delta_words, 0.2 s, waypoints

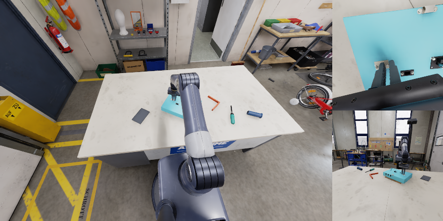R 73 762 682, 1 100 -1, 96 -1 -26, 11. Base. Head -6 54. Camera 842, 0 81 59, 100 0 0

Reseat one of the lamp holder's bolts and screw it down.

R right 0 ccw 2
